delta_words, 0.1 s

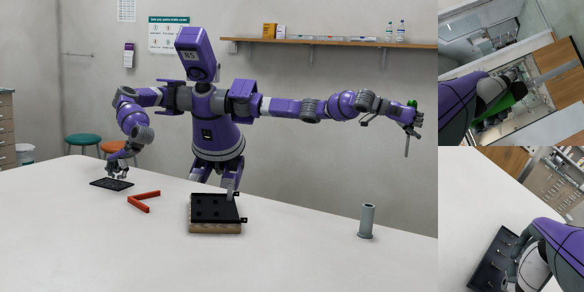R -378 533 1625, -4 100 2, -88 -5 47, 4, tips 17 34 106, 18 60 108, 7 44 74, -10 41 66. L 751 252 1567, 90 27 35, -35 -3 94, 0, tips 63 -97 78, 21 -37 80, 5 -32 71, -10 -30 68. Base. Camera 1324, 1 23 97, 100 -4 0

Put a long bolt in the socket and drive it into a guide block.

R left 2 down 13 near 6t501500500i500500500m500500500r500500500 L right 0 tipaway 0t502502501i500500495m500497495r500497495
